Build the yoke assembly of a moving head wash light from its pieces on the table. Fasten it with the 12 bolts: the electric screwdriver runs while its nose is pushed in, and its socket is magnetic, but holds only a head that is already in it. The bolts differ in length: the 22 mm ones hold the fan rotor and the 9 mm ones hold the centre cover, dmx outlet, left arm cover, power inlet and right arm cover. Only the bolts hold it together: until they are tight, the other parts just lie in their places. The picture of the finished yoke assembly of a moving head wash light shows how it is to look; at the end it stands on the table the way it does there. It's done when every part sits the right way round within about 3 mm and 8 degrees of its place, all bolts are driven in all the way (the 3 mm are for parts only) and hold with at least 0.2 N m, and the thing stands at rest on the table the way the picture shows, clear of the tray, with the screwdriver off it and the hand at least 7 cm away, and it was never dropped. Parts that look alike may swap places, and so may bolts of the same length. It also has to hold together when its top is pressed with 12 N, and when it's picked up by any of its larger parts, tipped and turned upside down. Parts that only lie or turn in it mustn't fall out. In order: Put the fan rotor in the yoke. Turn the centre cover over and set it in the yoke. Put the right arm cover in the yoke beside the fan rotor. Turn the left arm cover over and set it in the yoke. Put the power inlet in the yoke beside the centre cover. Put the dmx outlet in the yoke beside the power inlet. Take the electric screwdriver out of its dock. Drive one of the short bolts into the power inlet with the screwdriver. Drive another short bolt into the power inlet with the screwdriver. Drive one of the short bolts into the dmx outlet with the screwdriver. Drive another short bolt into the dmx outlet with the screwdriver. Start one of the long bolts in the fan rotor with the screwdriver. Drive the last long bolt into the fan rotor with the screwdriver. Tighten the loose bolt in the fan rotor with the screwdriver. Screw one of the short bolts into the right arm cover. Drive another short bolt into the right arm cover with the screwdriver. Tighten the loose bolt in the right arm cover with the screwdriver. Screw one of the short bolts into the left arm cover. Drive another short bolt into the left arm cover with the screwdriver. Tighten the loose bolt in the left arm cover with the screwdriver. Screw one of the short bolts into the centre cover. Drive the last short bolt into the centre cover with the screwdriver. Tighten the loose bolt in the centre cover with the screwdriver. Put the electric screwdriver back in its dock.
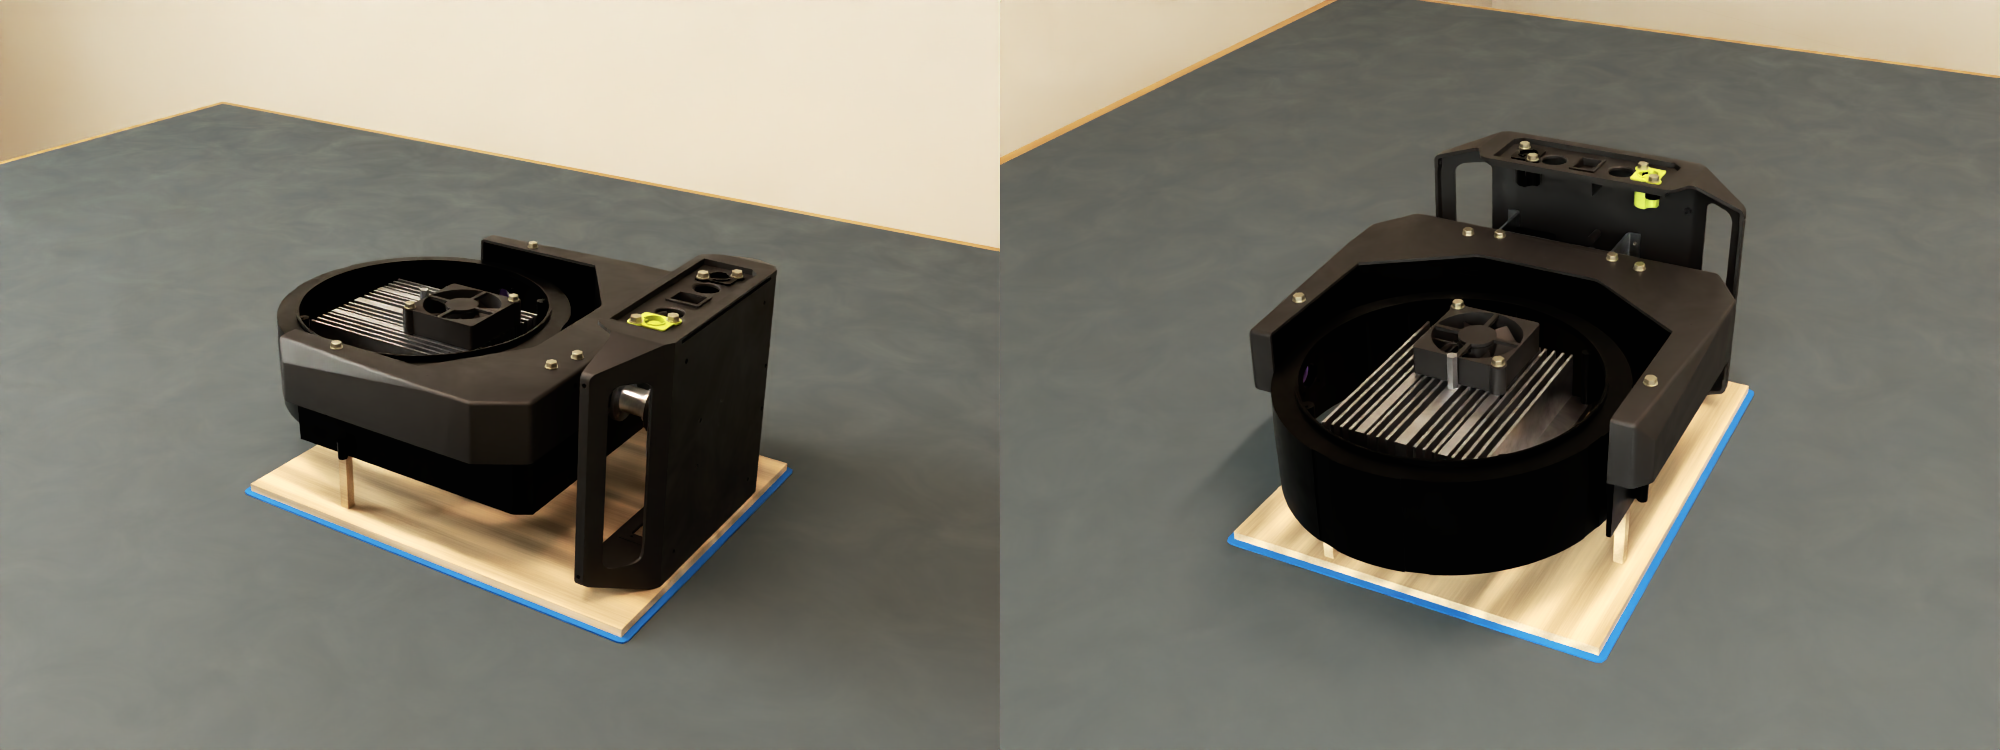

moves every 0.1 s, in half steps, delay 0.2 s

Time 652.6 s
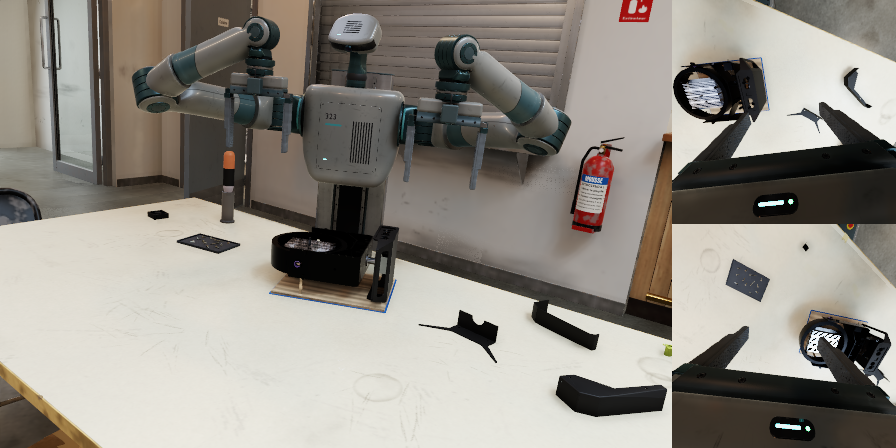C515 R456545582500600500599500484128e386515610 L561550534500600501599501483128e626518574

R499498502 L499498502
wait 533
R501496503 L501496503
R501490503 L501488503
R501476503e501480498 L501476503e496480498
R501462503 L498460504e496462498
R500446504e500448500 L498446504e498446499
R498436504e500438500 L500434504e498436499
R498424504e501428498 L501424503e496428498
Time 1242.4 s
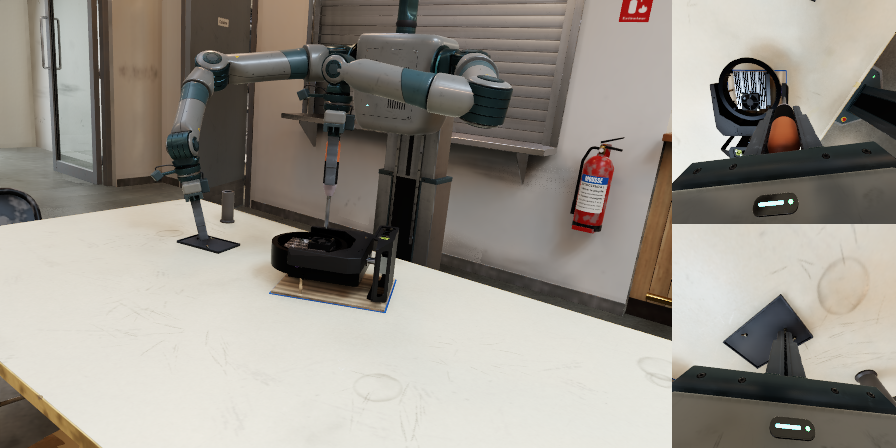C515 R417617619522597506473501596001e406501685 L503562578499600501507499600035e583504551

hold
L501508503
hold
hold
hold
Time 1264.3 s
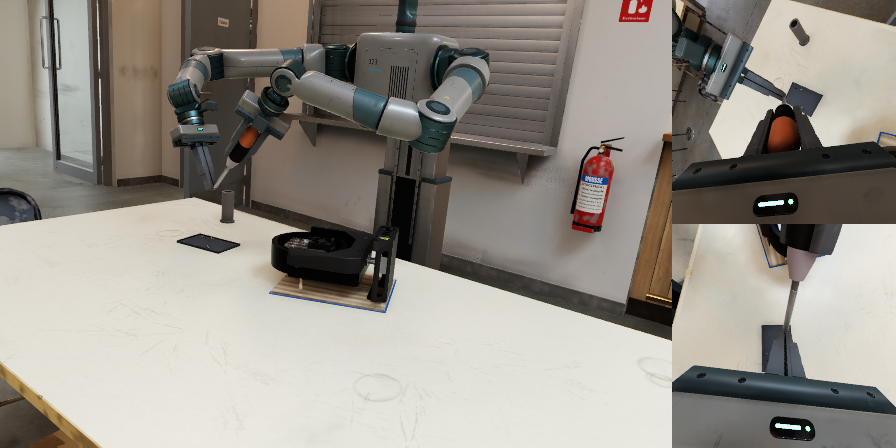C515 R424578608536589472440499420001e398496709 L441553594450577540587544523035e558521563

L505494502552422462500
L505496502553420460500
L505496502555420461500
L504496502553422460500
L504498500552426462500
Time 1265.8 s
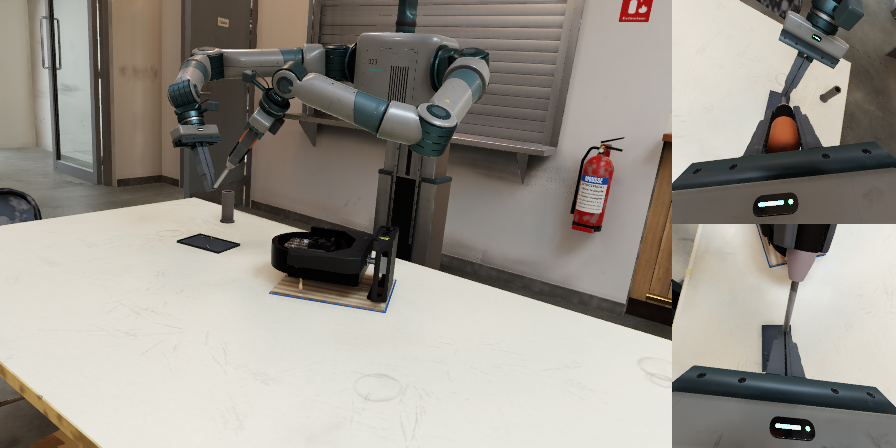C515 R424578608536589472440499420001e398496709 L441554594449576540518464592035e558523563

hold
hold
R504496500500500500514
R504498500500500500508
hold
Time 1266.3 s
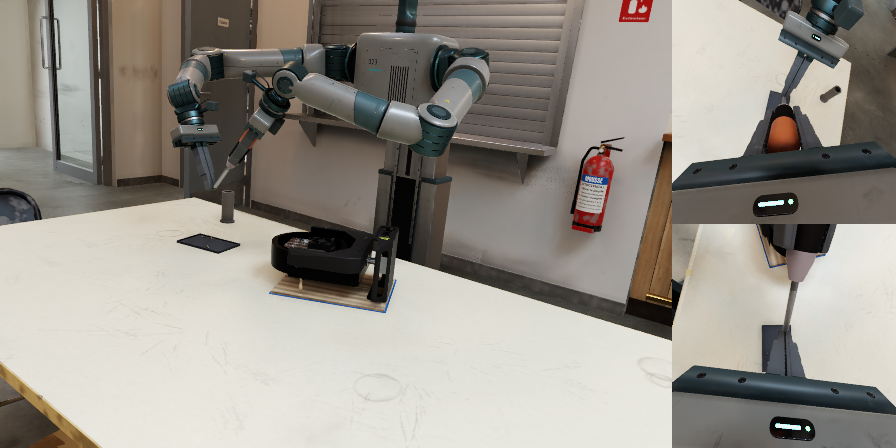C515 R424578607536589472440499420015e398496709 L441554595449576540519464591035e558523563

hold
L504494500500498500500
R501496503
R498492504
R498488505
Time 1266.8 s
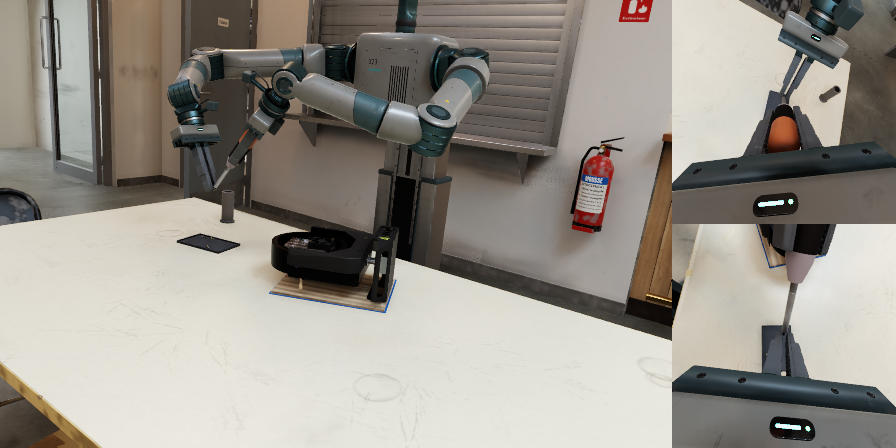C515 R424578607537589472440500420007e398496709 L441554595449576540518464591035e558523563

R496486505
hold
hold
hold
hold
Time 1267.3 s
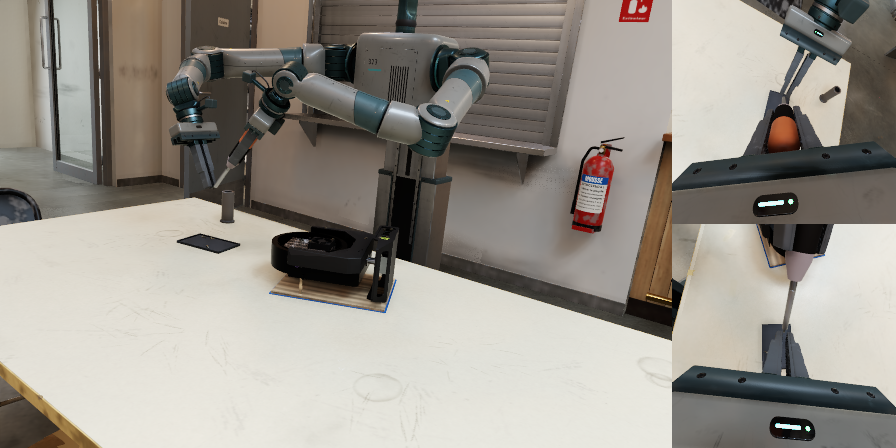C515 R423577608537589472440500420007e398495710 L441554594449576540518464592035e558523563

hold
L504496502
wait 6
R504498502500502500505 L505494498
R503500503504506500500 L511486494
R502504505509514500500 L524478487498500499500
R500510509515528496500 L542472475495500496500
R500516511523542493500e501492483 L561474462493500492500
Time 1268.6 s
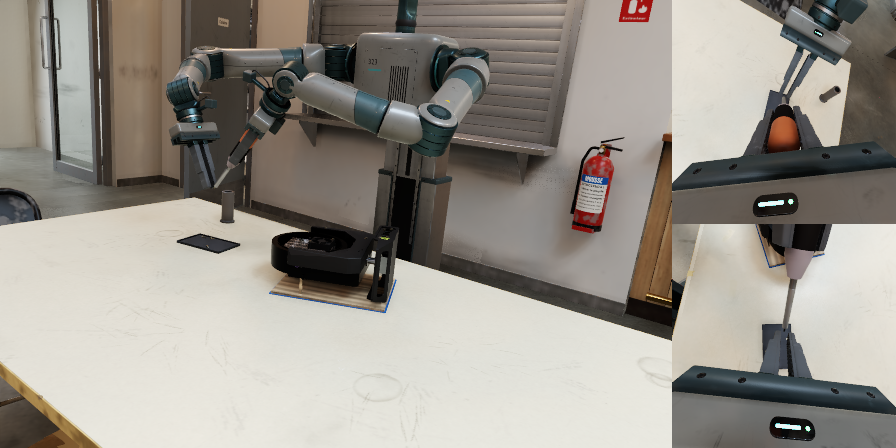C515 R423577608536589473438501422012e398495709 L442552594449576540518464592035e559522562

R498524514528554491500 L585474449489500486500
R497530516535562492500 L604478435487500481500
R496532518535566490500 L614482424484500477500
R496534518537568491500 L617492417482500476500
R496534518536568492500 L616500414482500476500
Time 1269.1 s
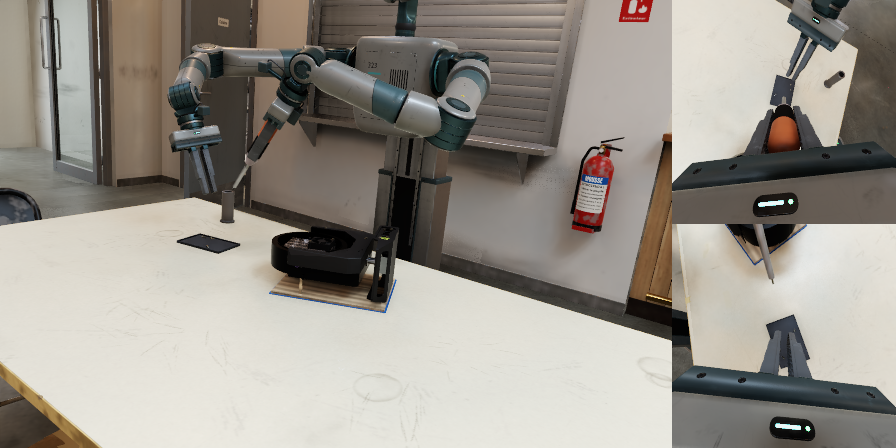C515 R422582611533592479414519452012e398493707 L459548583457584533514470594035e570516556

R495532515536568494500 L618502415482500476500
R493532516535570496500 L622500415482500476500
R494532517533570495500e508496468 L627498415482500476500
R495532520532570497500 L627496413482500476500e569460488
R495532520531570499500e510496467 L625494414482500476500
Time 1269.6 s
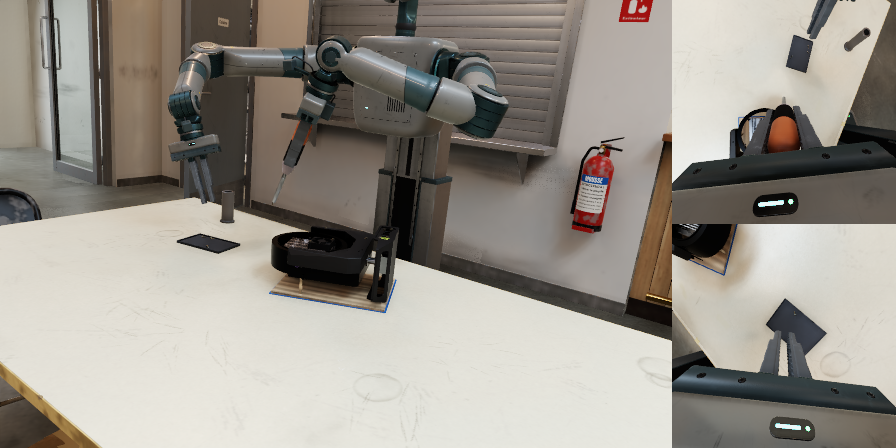C515 R420590614529595488405530506012e399493702 L483549564471593521510481598035e585508551

R496532518532570501500 L620498416483500475500
R498536519532572501500 L615504421483500475500
R496536518531572503500 L609512424482500476500
R494532517529572504500 L602514430483500479500
R494532517529572504500 L591516440486500483500
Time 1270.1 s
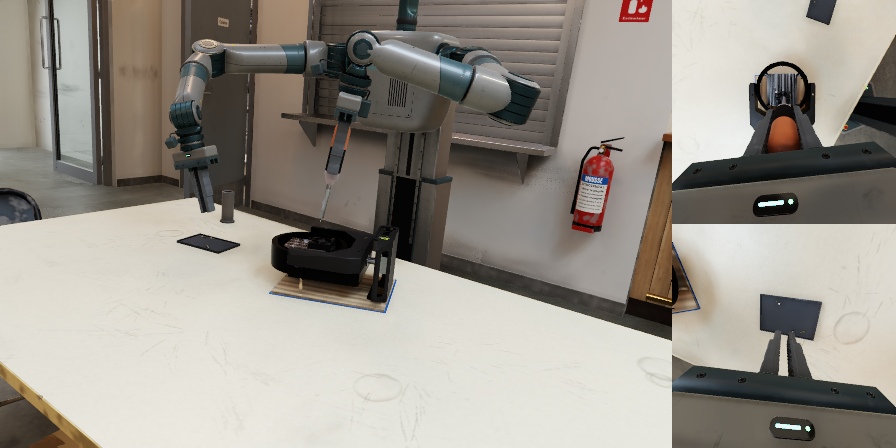C515 R419597618526596495420524554012e401492697 L506550548486598510508491599035e597501550

R494532519528572506500 L575514451489500486500
R495534520527572508500 L553510465492500490500
R494534519529570509500e514504460 L535506476494500493500
R494532517526568510500 L518502489
R495528515524562509500
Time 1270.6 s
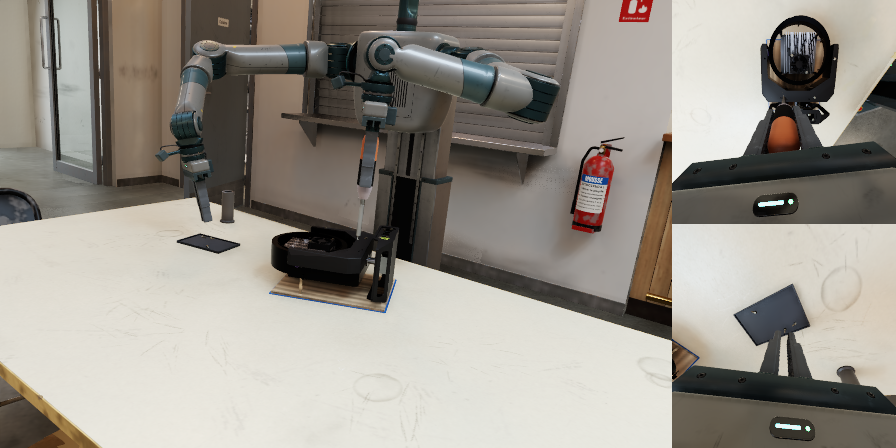C515 R418604621522598503459506591012e403493692 L522554537497600501507499600035e607500550

R496520514520554509500
R500518511515542507500e511520481
R500514509511530505500
R499508506507520503500e504526495
hold
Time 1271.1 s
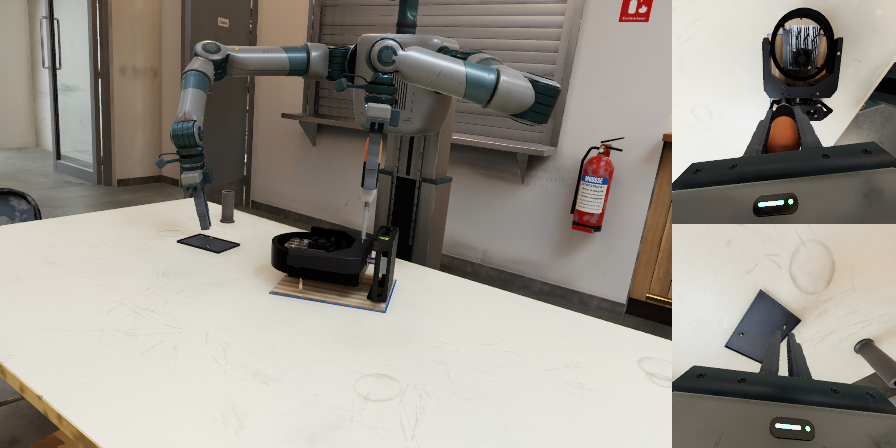C515 R417610624519598511500489599012e405495686 L523554535498600501507500600035e608500550

hold
hold
hold
hold
hold
hold
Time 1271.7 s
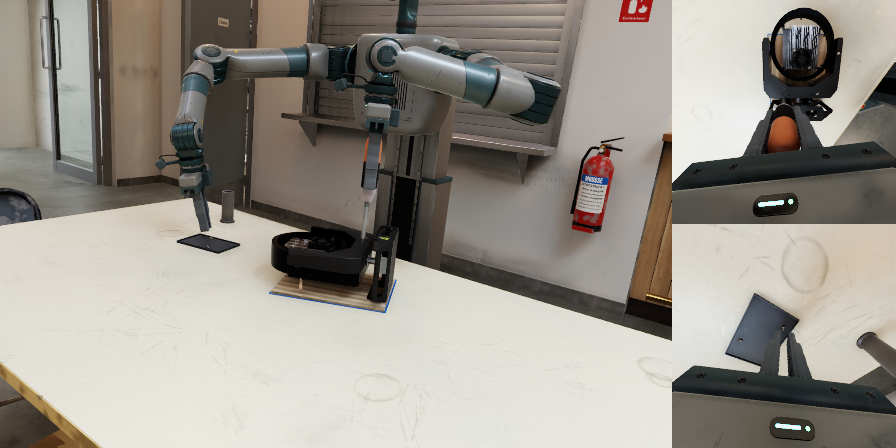C515 R417611624519598512505487599012e405496686 L523554535498600501507500600035e608501550

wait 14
R501500503
R501500503499500497500
R501502503500500496500
R501500503500498496500
R501500503500498496500
R501500503500498496500
hold
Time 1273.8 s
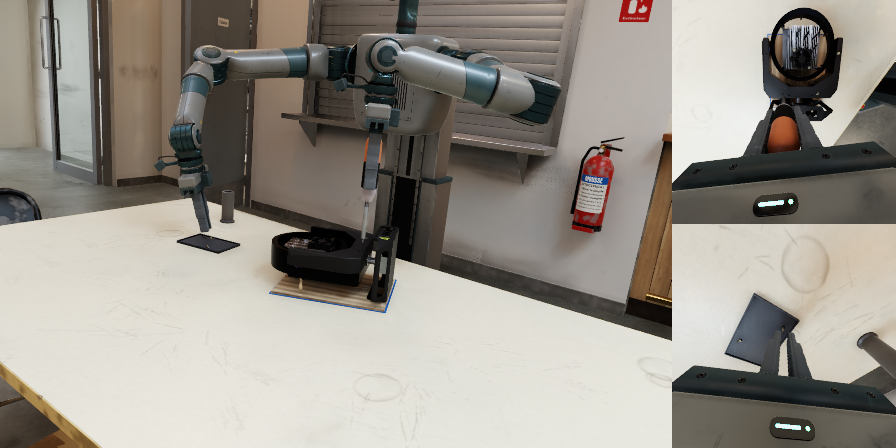C515 R417611624521597512504487599012e405498687 L523554535498600501507500600035e608501550

R498500504500498496500
hold
R498500504498498495500
R499502502
R501502503500498496500
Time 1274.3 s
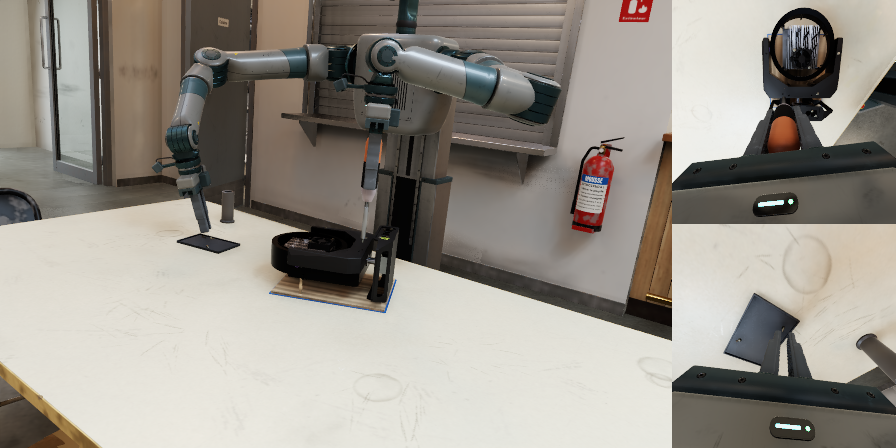C515 R417612624524596512502487599012e405499687 L523554535498600501507500600035e608501550

R501502503500498496500
R501502503500498496500
R499502502500498496500
R499502502500498496500
R502502501500498496500
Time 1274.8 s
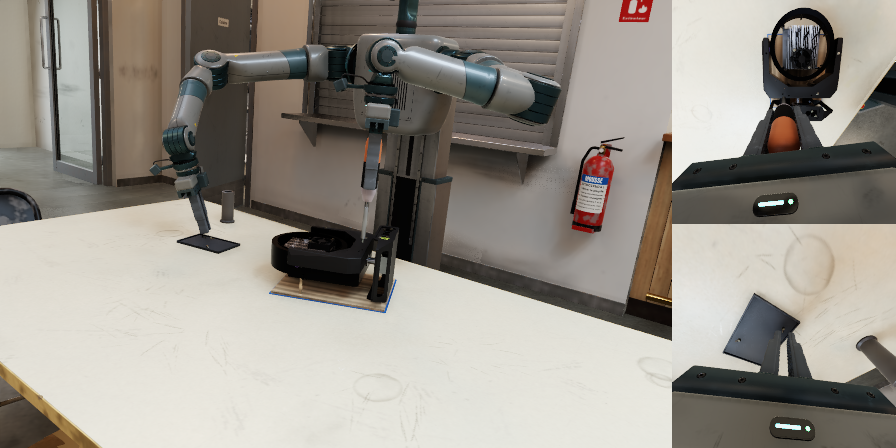C515 R417613624527596512501487599012e405501687 L523554535498600501507500600035e608501550

R504502502500498496500
R504500502500498496500
R503500503
R502502501499498497500
R500504500
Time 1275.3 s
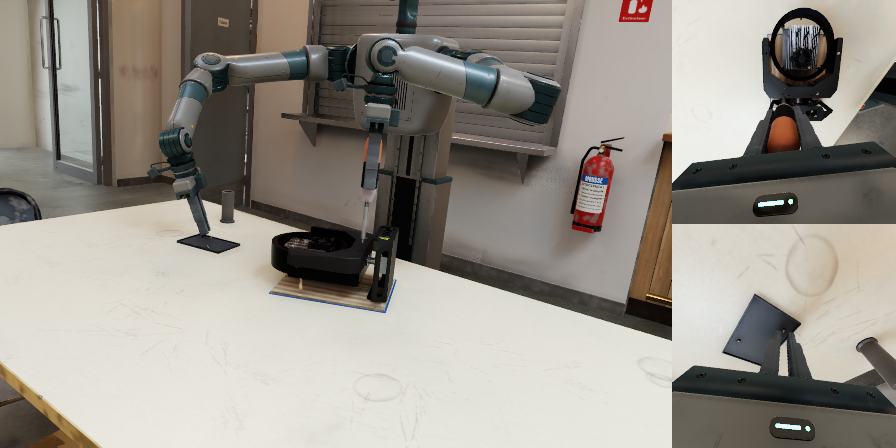C515 R417613624530595513499487599012e406503687 L523554535498600501507500600035e608501550

R500506500
R499508502498500499500
R501508503
R501506503
hold
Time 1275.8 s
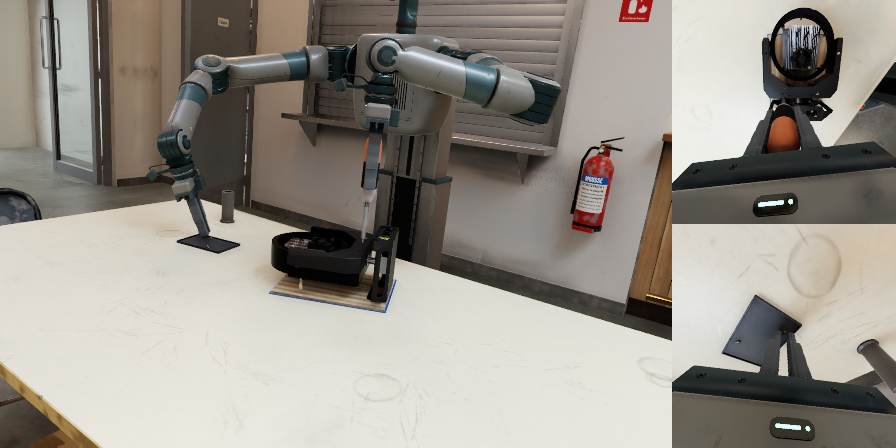C515 R416615624531594512498488599012e406504687 L523554535498600501507500600035e608501550

hold
hold
R501498503500500500495
hold
hold
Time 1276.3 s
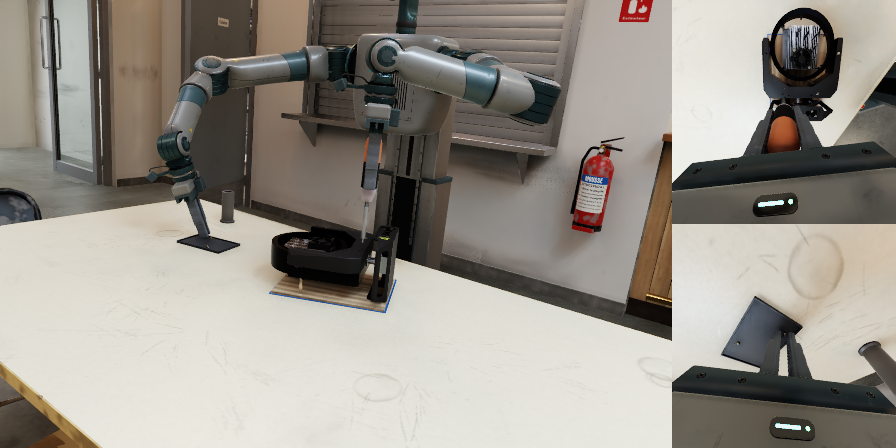C515 R416616624531594512498488599006e406505687 L523554535498600501507500600035e608501550

R501500503500500500497
hold
hold
R501504503500500500507
R498496499
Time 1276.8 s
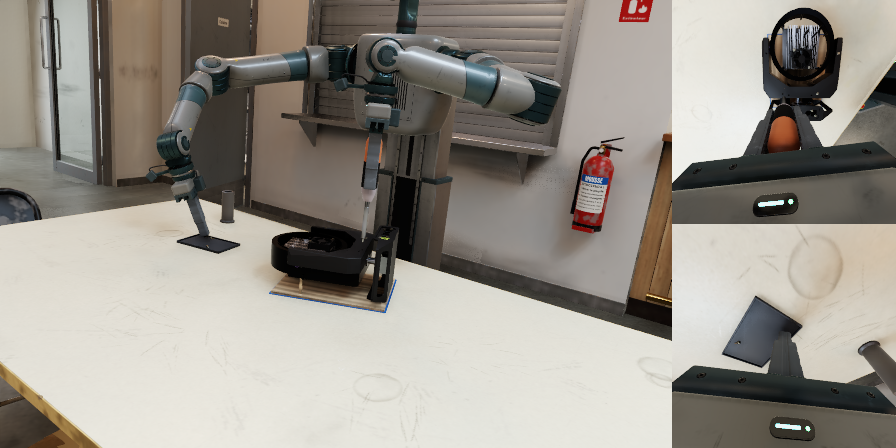C515 R417616624531594512498488599000e406505686 L523554535498600501507500600035e608501550

R501498503
hold
hold
hold
hold
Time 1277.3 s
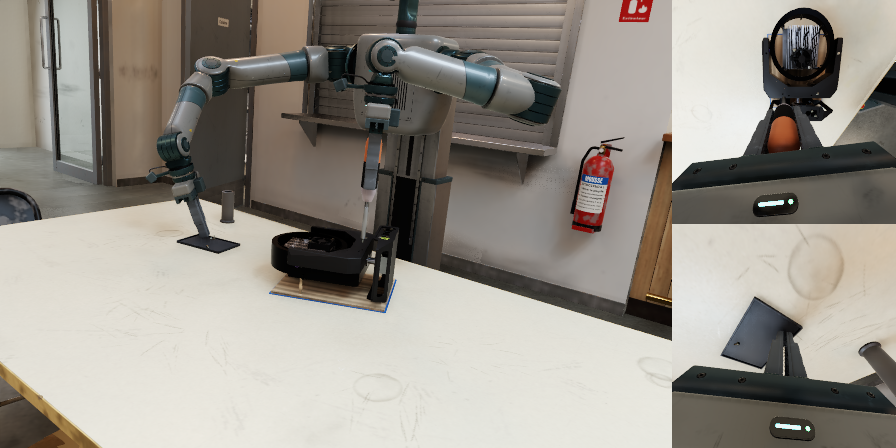C515 R416616624531594512498488599004e406505687 L523554535498600501507500600035e608501550

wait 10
R501498503500500500505
hold
R502496501
R504486502
R504476502
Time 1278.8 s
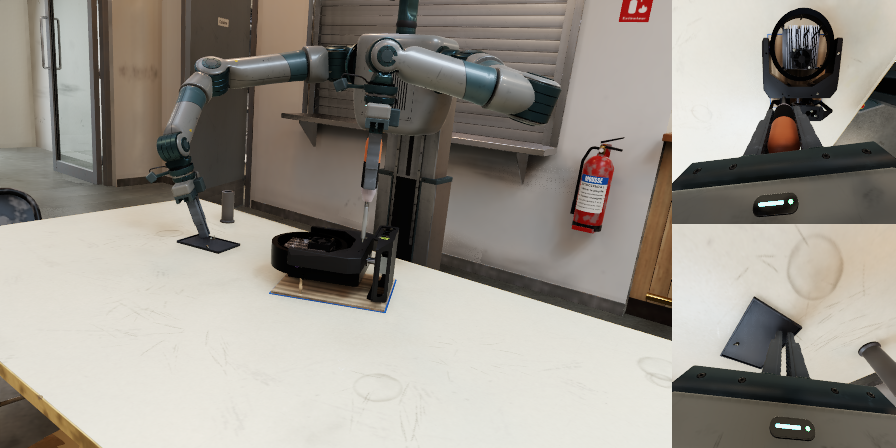C515 R416616624531594512498488599008e406505687 L523554535498600501507500600035e608501550

R503468503
R501470503
R499478502
hold
hold
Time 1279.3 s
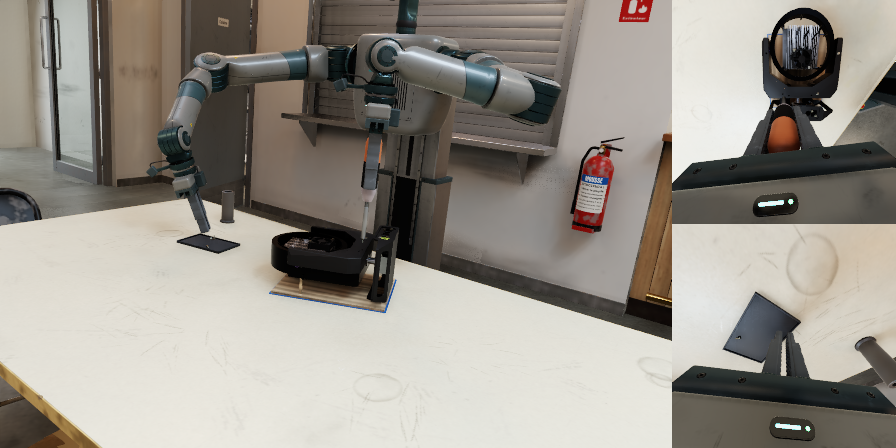C515 R417611624531594512498488599008e405502688 L523554535498600501507500600035e608501550

hold
hold
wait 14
R503498499499502502504
R502498495498510504500
R505498485497520507500
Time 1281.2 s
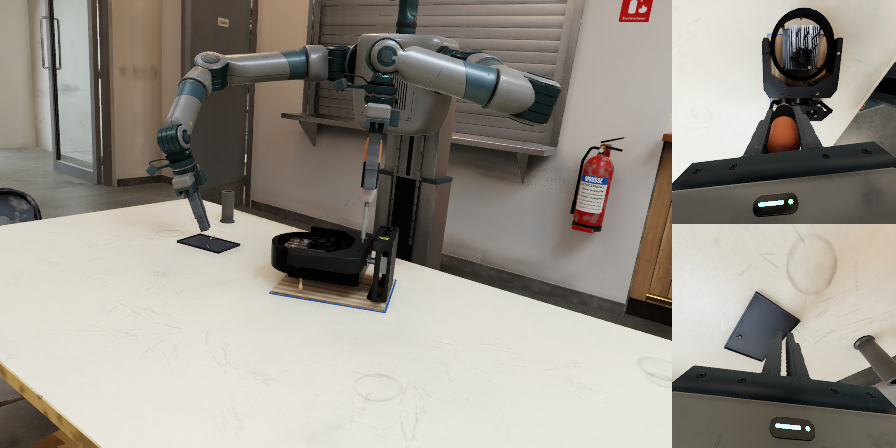C515 R417611624531594512498488599012e405502688 L523554535498600501507500600035e608501550

R509500476497536512500
R513500462494550517500
R517500453491564520500
R520498446488570521500
R523498445486574520500e504482486
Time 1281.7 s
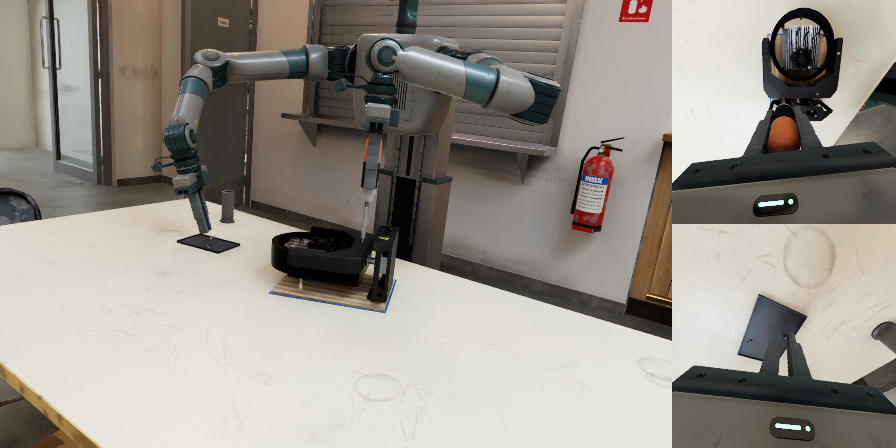C515 R418611618524597502526492596012e405498688 L523554535498600501507500600035e608501550

R523496445487574518500
R521498448486572516500e511492476
R520498452485564513500e510502478
R515498458486554511500e508520488
R515498467488542508500e502548505
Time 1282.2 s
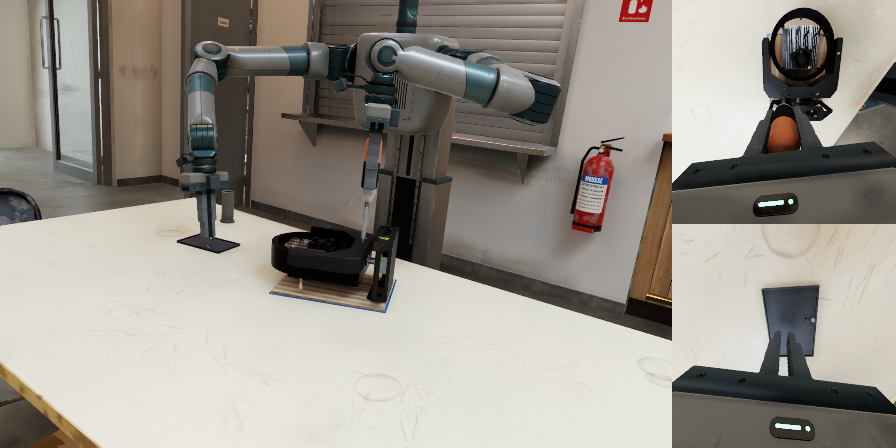C515 R423611606507599484571506571012e406494684 L523554535498600501507499600035e608500550

R513496477491530505500e498586530
R505496489495520502500e498598543
R496496498
hold
hold
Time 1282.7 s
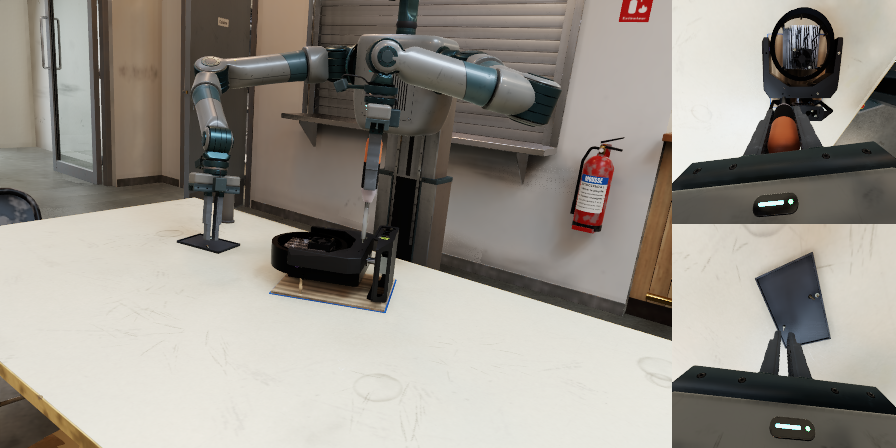C515 R425611601499598479584512553012e405507690 L523554535498600501507500600035e608500550

R501500503499500502500
hold
hold
hold
hold
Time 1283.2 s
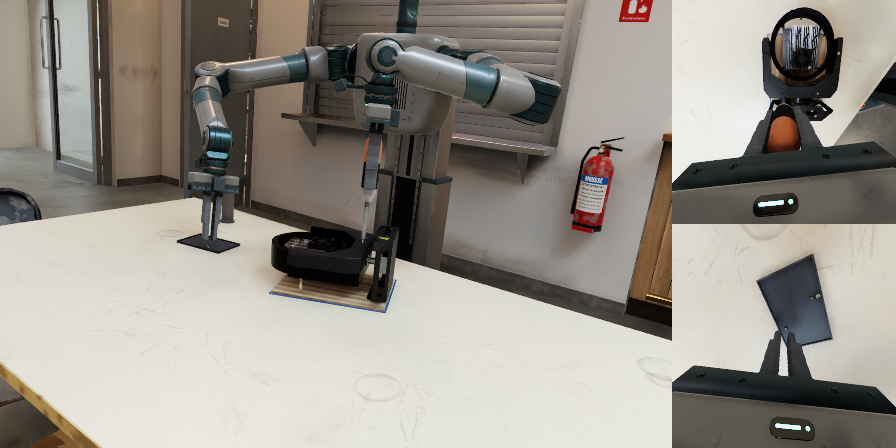C515 R424611601498598478584513553012e405508690 L523554535498600501507499600035e608500550

hold
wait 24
R499504502
R499508502
R501512503500502500500
R502512501
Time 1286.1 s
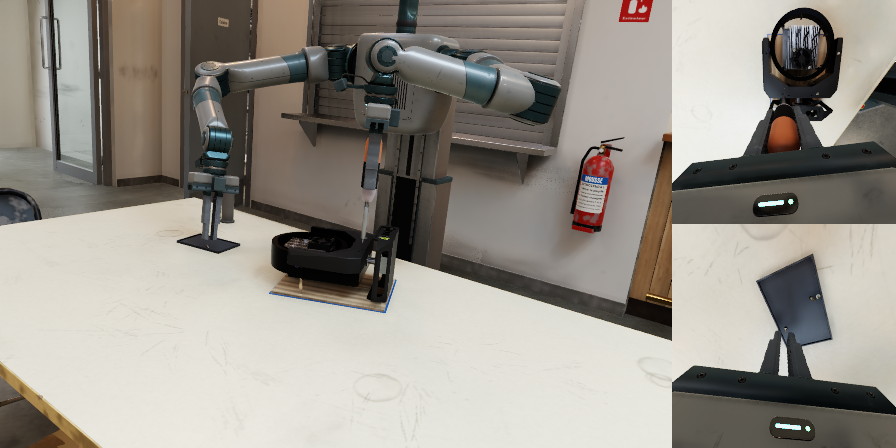C515 R424611601499598478584513553012e405509690 L523554535498600501507500600035e608500550

R503512503
R501510503
R501510503
R502508501
R502508501
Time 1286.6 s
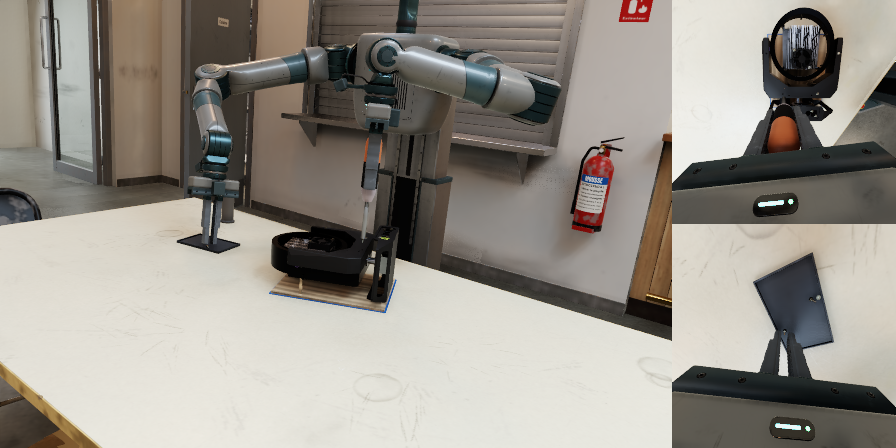C515 R424614601498598478585513552012e406510690 L523554535498600501507500600035e608500550

hold
R499502502
hold
R501500503500500500495
R501498503
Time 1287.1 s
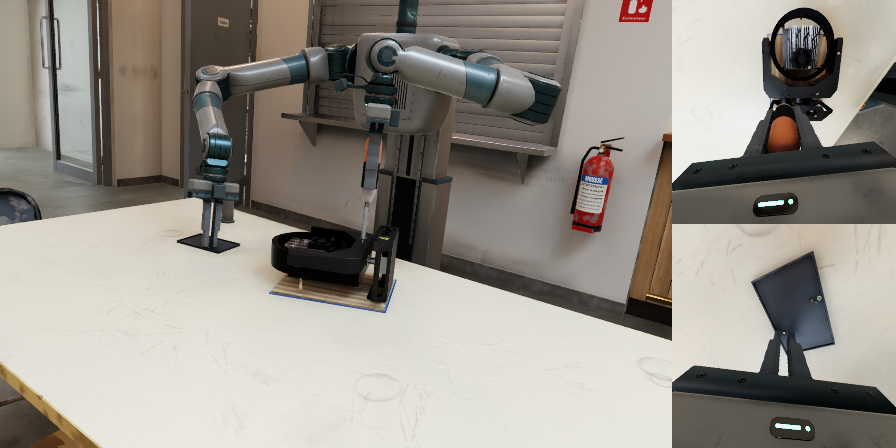C515 R424616601498598478584513552012e406511689 L523554535498600501507500600035e608500550

hold
hold
R501498503500500500497
R502498505
R503496508
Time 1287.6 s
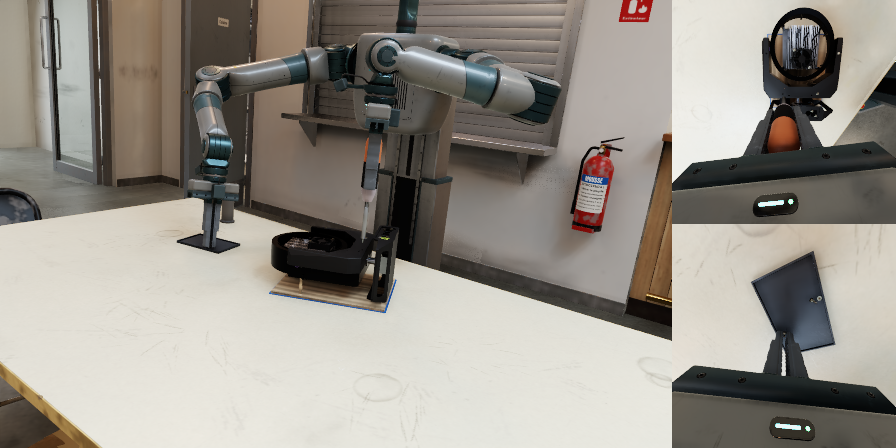C515 R424616601498598478584513552006e406511689 L523554535498600501507500600035e608500550

R501496512500500500507
R500496513
R502498514e498512510
R503500512
R505500513e500522513
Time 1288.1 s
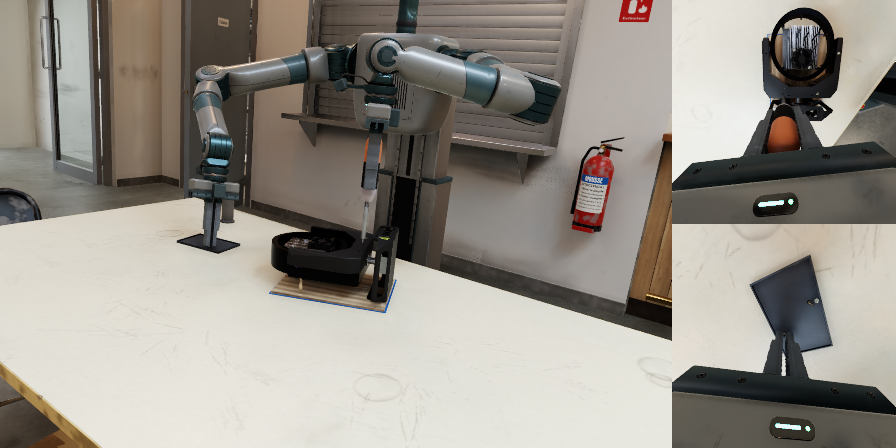C515 R424616603498598478584513552006e406511691 L523554535498600501507500600035e608500550

R503498512
R503498512e500520513
R502498510500500500514
R503498508500500500504
hold
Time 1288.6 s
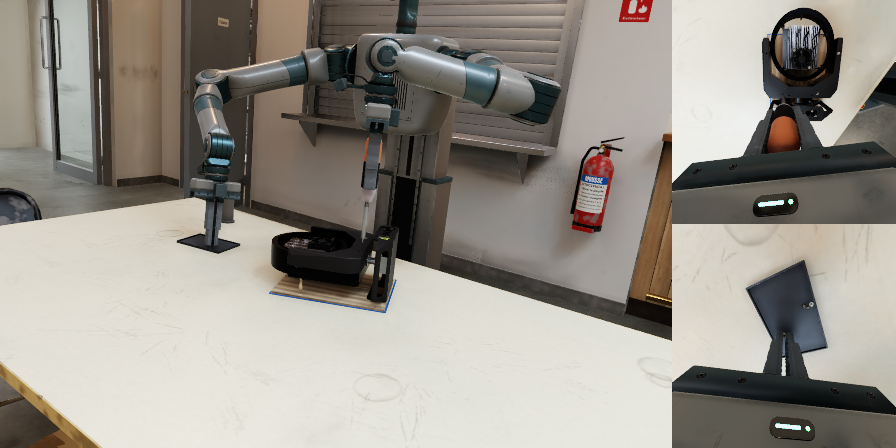C515 R425616605499598479584513552008e405515694 L523554535498600501507500600035e608501550

hold
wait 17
R502498501503500499500
R501498498507500499500
R502498496516502499500
R502500496522502499500
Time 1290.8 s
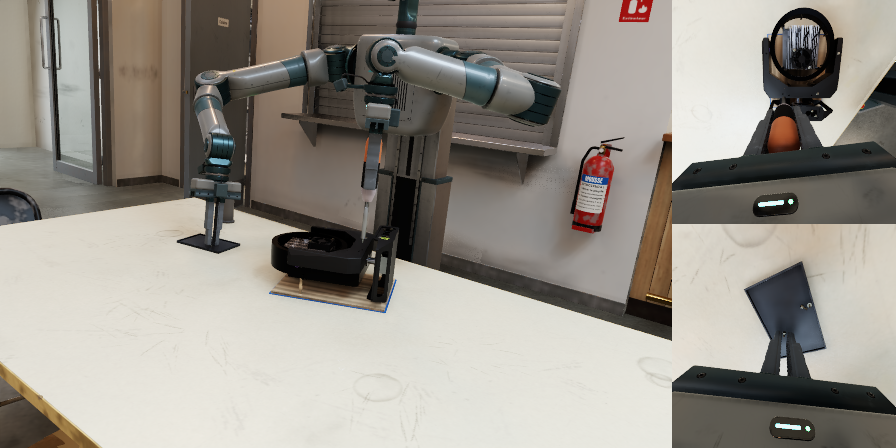C515 R425616605499598479585512552010e406515694 L523554535498600501507500600035e608501550

R503500497527504499500
R505500498525502498500
R504500500521502498500
R502498501513502500500
R502500501
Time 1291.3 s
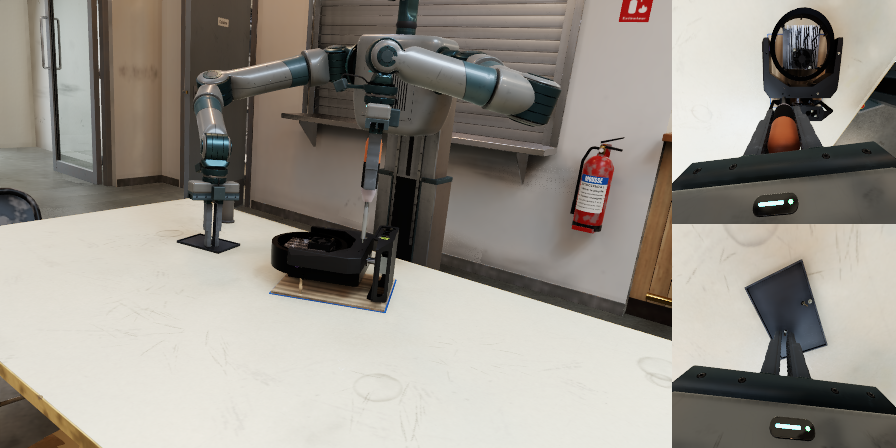C515 R425616604500600494585504552010e409514685 L523554535498600501507500600035e608501550

R501502503
R501504503
R501502503
hold
R501498503500500500490
